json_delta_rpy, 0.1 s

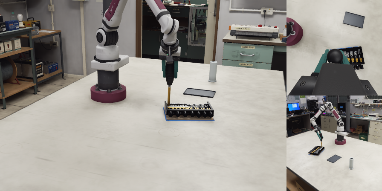R 316 -58 160, -9 47 -88, 99 17 -1, 36. Camera 661 -1350 532, -32 89 -33, 94 34 1

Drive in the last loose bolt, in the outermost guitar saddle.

{"arm": {"position": {"x": 0.1, "y": 0.0, "z": -0.4}, "grip": 0.00}}
